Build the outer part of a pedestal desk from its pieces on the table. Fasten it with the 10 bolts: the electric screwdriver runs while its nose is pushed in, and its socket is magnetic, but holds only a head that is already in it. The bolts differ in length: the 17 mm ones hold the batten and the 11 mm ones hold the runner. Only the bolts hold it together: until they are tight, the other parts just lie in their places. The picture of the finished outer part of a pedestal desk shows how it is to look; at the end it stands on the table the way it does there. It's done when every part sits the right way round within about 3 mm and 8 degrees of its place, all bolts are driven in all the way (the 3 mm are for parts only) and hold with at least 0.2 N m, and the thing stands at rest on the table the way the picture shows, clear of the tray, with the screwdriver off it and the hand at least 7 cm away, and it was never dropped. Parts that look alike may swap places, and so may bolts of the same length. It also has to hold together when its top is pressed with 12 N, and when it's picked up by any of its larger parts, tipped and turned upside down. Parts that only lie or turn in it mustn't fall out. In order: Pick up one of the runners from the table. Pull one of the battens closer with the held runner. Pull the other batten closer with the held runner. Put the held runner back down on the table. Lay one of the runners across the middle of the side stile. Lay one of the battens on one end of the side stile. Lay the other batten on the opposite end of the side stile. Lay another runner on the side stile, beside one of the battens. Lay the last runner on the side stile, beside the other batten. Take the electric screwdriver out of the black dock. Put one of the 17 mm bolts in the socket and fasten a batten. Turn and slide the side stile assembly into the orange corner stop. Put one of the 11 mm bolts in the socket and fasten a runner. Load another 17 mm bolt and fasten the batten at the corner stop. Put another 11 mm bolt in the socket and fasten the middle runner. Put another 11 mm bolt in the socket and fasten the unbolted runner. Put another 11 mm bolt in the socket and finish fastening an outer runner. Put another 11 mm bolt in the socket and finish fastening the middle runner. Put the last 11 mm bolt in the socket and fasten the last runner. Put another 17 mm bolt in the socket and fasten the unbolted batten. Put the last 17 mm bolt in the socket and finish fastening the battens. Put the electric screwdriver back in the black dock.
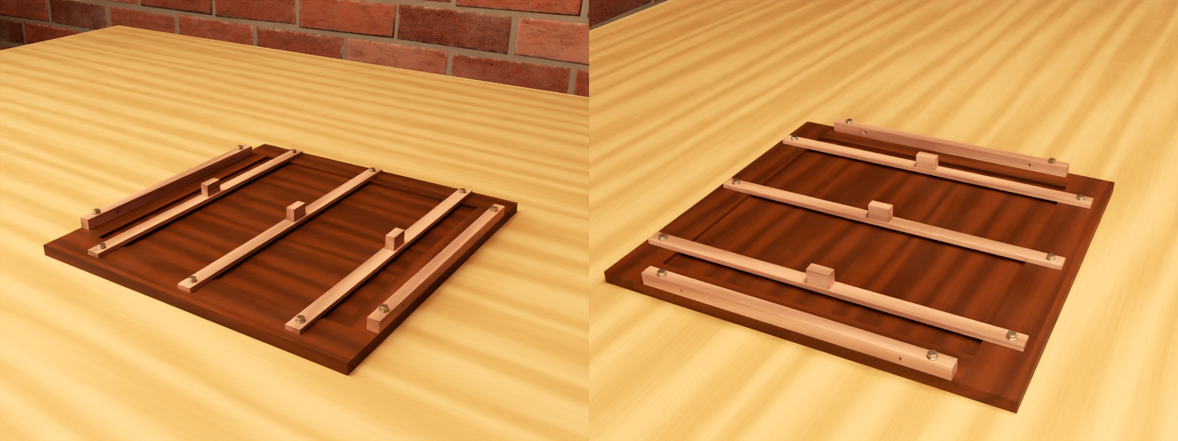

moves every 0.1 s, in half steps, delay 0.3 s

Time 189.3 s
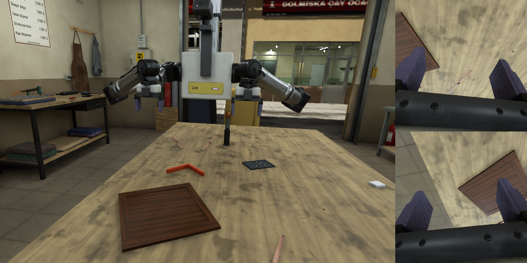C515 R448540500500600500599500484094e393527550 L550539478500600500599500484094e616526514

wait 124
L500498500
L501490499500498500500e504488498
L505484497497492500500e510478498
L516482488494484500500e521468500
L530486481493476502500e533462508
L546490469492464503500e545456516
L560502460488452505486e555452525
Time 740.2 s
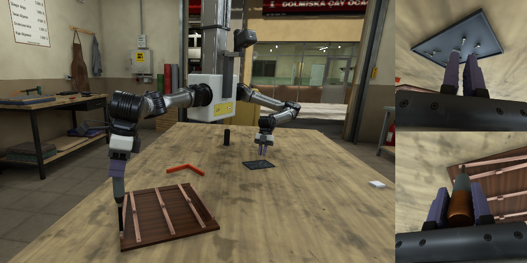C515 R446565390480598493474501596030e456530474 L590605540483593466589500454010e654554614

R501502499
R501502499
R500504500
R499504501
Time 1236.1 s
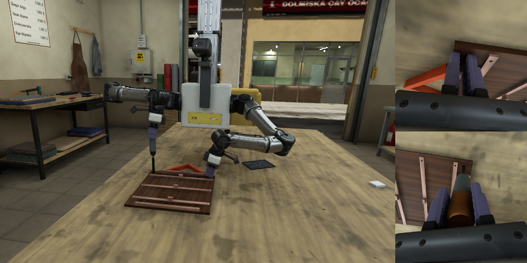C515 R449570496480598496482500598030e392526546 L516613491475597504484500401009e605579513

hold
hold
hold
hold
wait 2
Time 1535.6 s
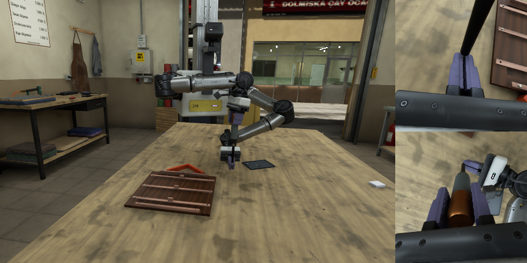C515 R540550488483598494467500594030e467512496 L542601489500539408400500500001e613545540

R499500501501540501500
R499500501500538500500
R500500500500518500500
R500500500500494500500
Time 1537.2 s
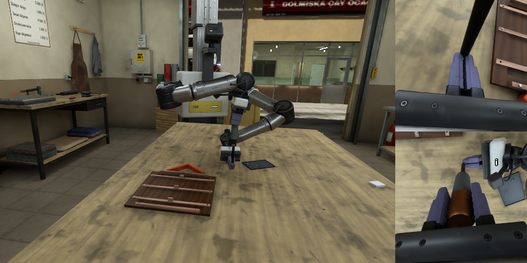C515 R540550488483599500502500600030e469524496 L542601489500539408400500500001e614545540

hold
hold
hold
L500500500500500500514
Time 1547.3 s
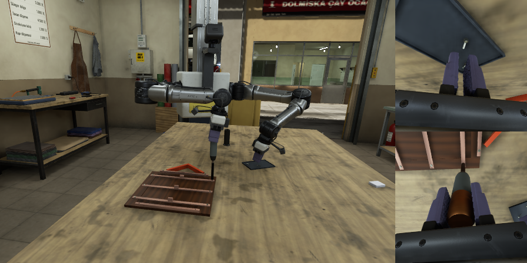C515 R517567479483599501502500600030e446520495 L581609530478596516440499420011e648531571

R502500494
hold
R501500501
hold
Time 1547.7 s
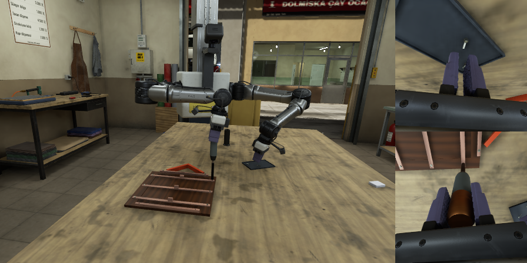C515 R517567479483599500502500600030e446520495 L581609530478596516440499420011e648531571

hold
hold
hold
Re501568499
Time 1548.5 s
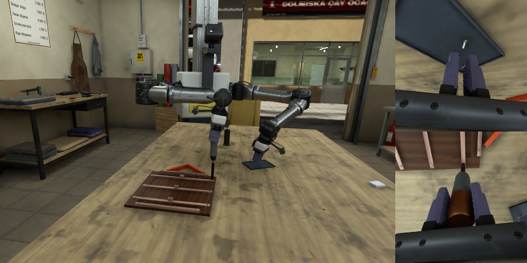C515 R518567479482598501502500600030e446529495 L581609530478596516440499420011e648533572

hold
hold
hold
R500504500
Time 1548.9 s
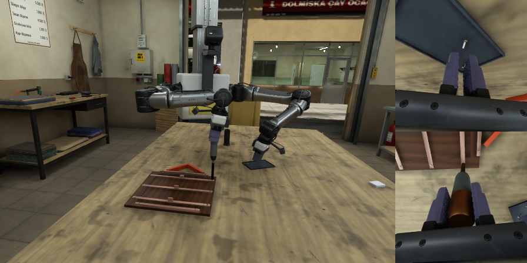C515 R518567479482598501502499600030e446528495 L581609530478596516440499420011e648532572

R500508500
R500510500
R500510500
hold
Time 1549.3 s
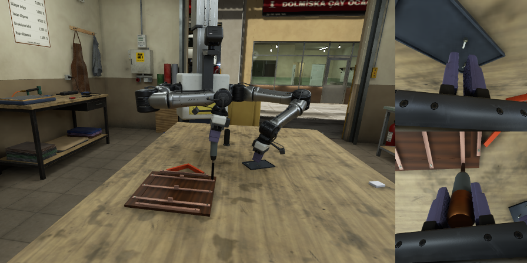C515 R518567479482598501502499600030e446528495 L581609530478596516440499420011e648532572

hold
hold
hold
R500508500
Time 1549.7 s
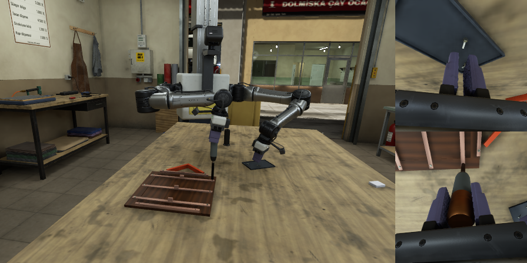C515 R518567479482598501502499600030e447529495 L581609530478596516440499420011e648532572

hold
hold
hold
hold
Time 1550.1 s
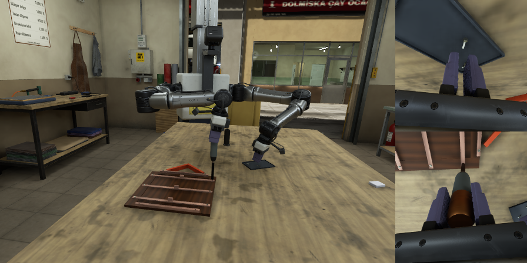C515 R518567479482598501502499600030e447529495 L581609530478596516440499420011e648532572

hold
hold
hold
hold
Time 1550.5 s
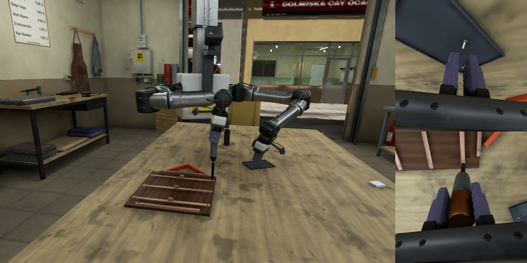C515 R518567479482598501502499600030e447529495 L581609530478596516440499420011e648532572

hold
hold
hold
Re506566502
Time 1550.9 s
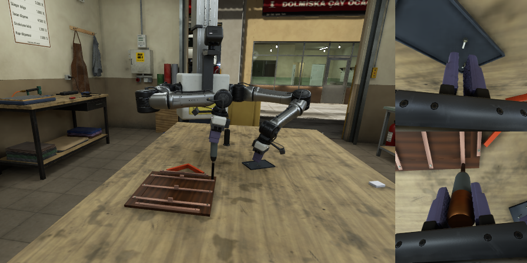C515 R518567479482598501502499600030e447529495 L581609530478596516440499420011e648532572

hold
R499510501
hold
hold
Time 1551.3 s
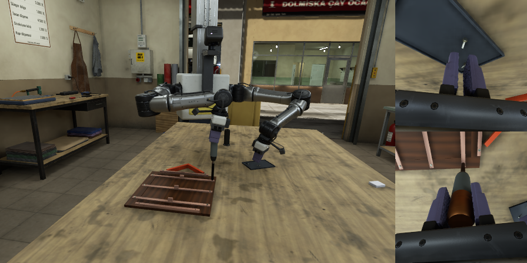C515 R518568478483598500502500600030e447537495 L581609530478596516440499420011e648533572

hold
R500508503
hold
hold
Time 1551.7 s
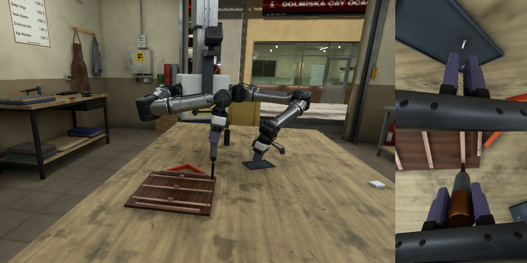C515 R518568478483598501502499600030e447537495 L581609530478596516440499420011e648533572

hold
R500508500
hold
hold
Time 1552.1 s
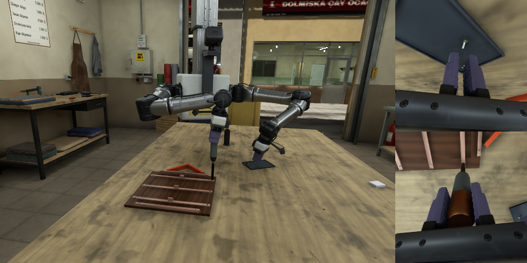C515 R518568479482598501502500600030e448537495 L581609530478596516440499420011e648533572

hold
R499508501
hold
hold
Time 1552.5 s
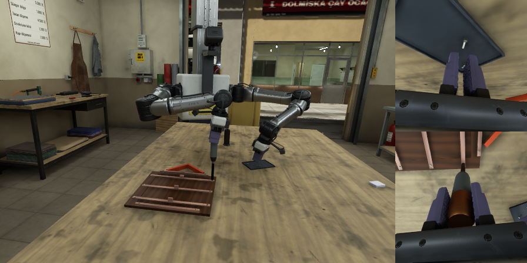C515 R518568478482598501502499600030e448537495 L581609530478596516440499420011e648533572

hold
hold
R500504500
R500500500e497486500
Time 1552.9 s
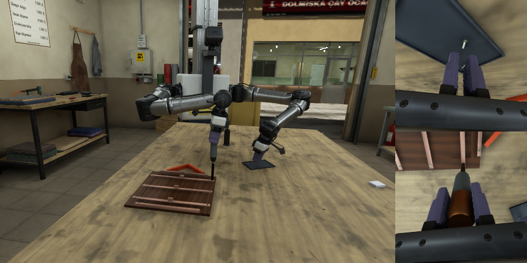C515 R518568478483598501502499600030e447537495 L581609530478596516440499420011e648533572

R499498501
R499498501e496478499
R500498500
hold
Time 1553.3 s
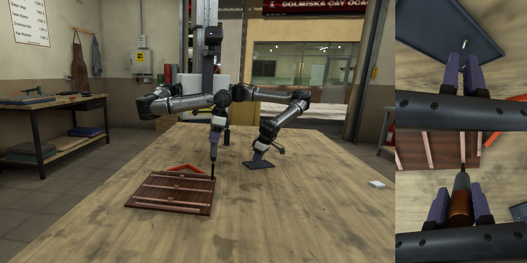C515 R518567479483598501502499600030e447535495 L581609530478596516440499420011e648532571

hold
hold
hold
hold
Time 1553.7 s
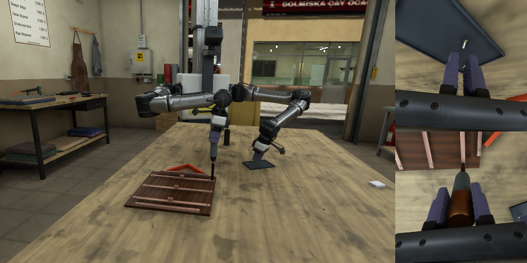C515 R518567479483598501502500600030e447533495 L581609530478596516440499420011e648532572

hold
hold
hold
hold
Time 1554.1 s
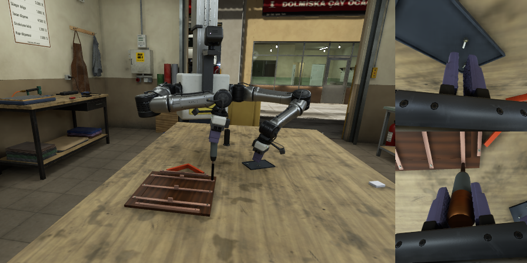C515 R518567479483598501502500600030e447533495 L581609530478596516440499420011e648532572

hold
hold
hold
hold
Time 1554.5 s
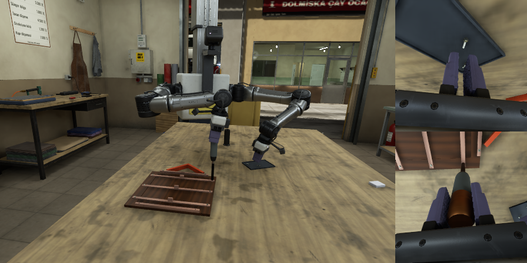C515 R518567479483598501502500600030e447533495 L581609530478596516440499420011e648532572

R500500500
R500502500
R506502500
R508502499
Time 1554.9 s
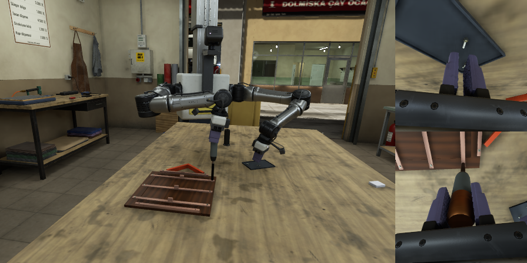C515 R518567479483598501502500600030e447533495 L581609530478596516440499420011e648532572

R504502501
R495502503
R496500502
R504500496
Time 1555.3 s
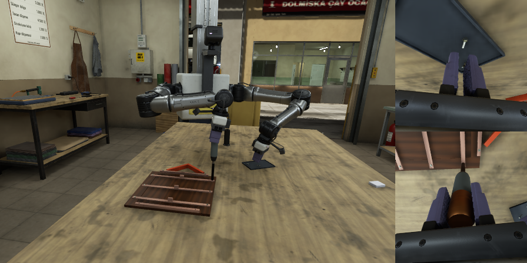C515 R518567478481598501502499600030e448533495 L581609530478596516440499420011e648532572

R504500498
R499500504
R497500503
R502500494
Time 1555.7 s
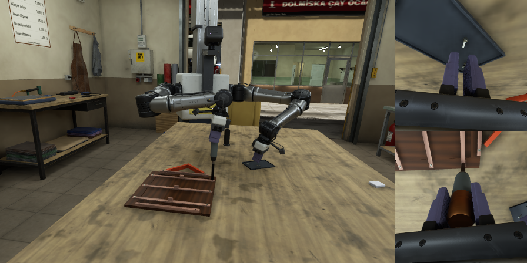C515 R518567478481598501502499600030e448533495 L581609530478596516440499420011e648532572

hold
R503500500
R500500503
hold
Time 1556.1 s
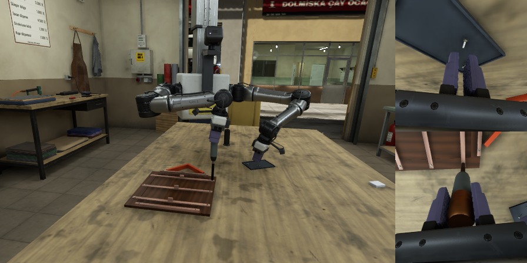C515 R518567478482598502502499600030e448533495 L581609530478596516440499420011e648532572

hold
R500500500
hold
Re507544504
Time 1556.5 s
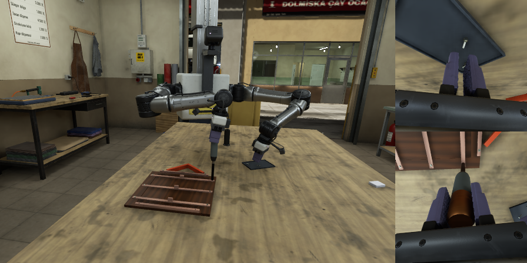C515 R518567478482598501502499600030e448533495 L581609530478596516440499420011e648532572

hold
hold
hold
hold
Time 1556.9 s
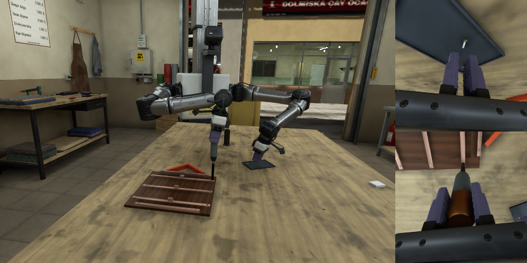C515 R518567479482598500502500600030e448539496 L581609530478596516440499420011e648532571

hold
hold
hold
hold
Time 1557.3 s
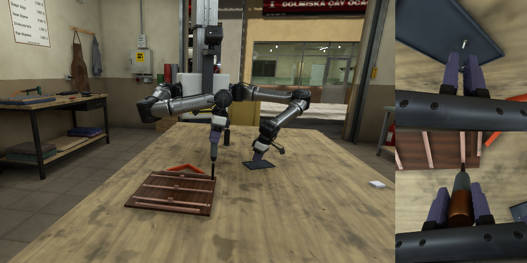C515 R518567478482598500502500600030e448539496 L581609530478596516440499420011e648532571

R500502503
R498502506
R498500506
R501500499
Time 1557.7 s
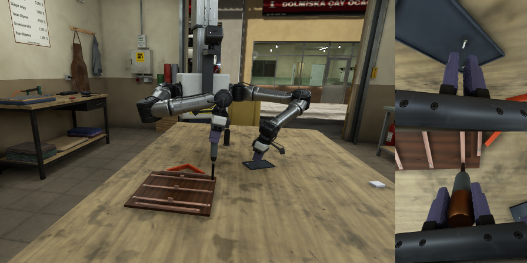C515 R518567479482598500502500600030e448539496 L581609530478596516440499420011e648532571

R504500493
R503502500
R501500508
R497500503
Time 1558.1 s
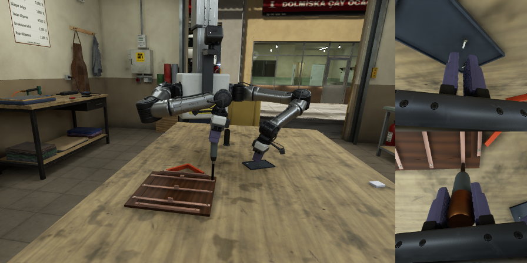C515 R518567478482598501502500600030e449539496 L581609530478596516440499420011e648532571

R497500495
R501500499
R505500507
R503500505
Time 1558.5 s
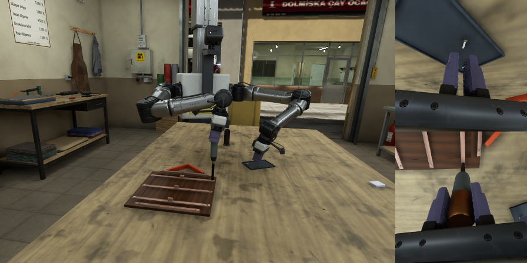C515 R518567478483598500502500600030e448539496 L581609530478596516440499420011e648532571

R500500500
hold
hold
hold
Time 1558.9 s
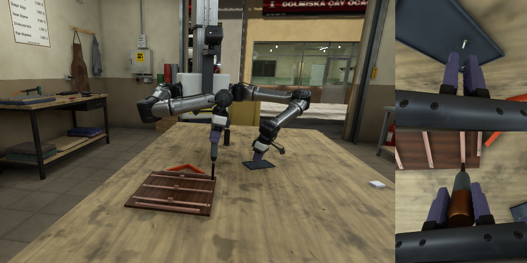C515 R518567479482598500502501600030e449539496 L581609530478596516440499420011e648532571

hold
Re506528502
hold
R500500500
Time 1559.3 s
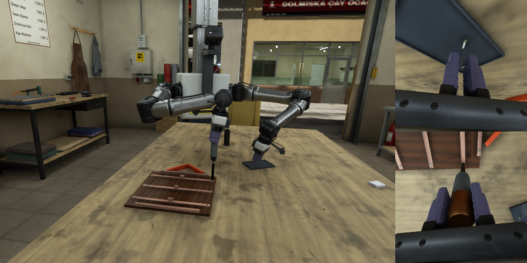C515 R518567479482598500502500600030e449539496 L581609530478596516440499420011e648532571

hold
hold
hold
hold
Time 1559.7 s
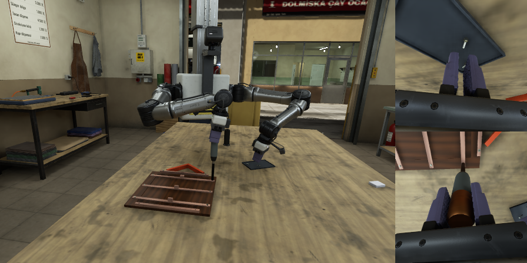C515 R518567479482598500502500600030e449542496 L581609530478596516440499420011e648532572

hold
hold
hold
R500500500
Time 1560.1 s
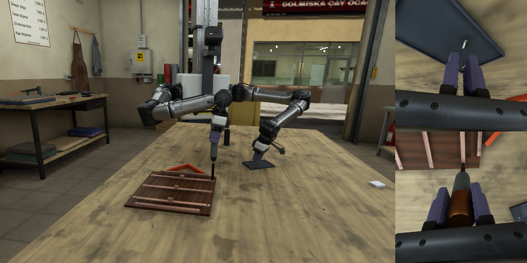C515 R518567479482598500502500600030e449542496 L581609530478596516440499420011e648532572

R500500494
R499500492
R500500500
R502500510
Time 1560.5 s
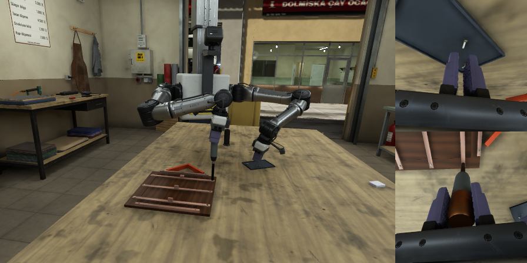C515 R518567478482598501502499600030e449542496 L581609530478596516440499420011e648532572

R500500503
R497500495
R500500497
R504500504
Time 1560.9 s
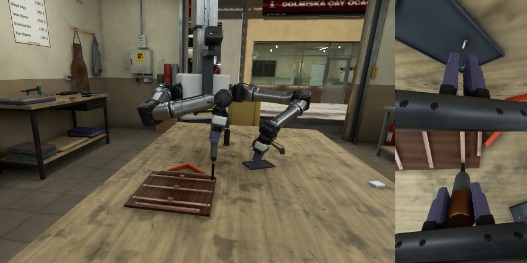C515 R518567479482598500502500600030e449542496 L581609530478596516440499420011e648532572

R500500503
R493500496
R496500496
R501500499
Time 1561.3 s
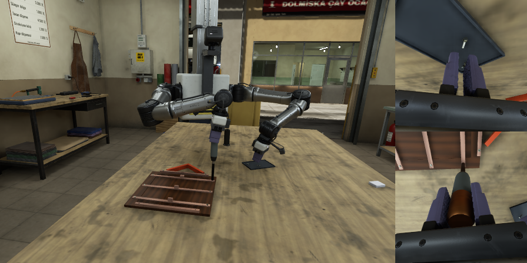C515 R518567479482598500502500600030e450542496 L581609530478596516440499420011e648532572

R504500501
hold
hold
hold
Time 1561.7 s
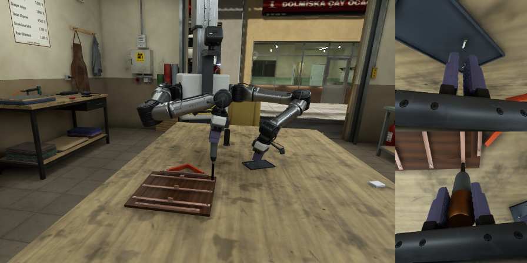C515 R518567478482598501502499600030e449542496 L581609530478596516440499420011e648532572

hold
hold
hold
hold
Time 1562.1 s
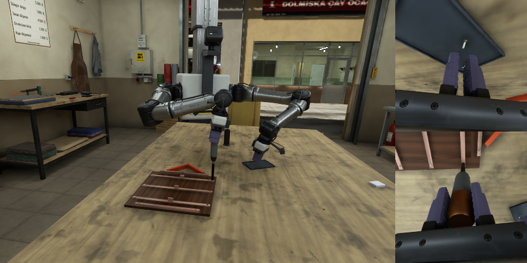C515 R518567478482598501502499600030e449542496 L581609530478596516440499420011e648532572

hold
hold
hold
R500502500
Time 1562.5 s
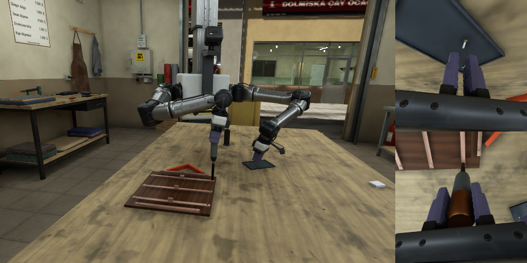C515 R518567478482598501502499600030e449542496 L581609530478596516440499420011e648532572

R500506500
R499510501
R499510501
hold
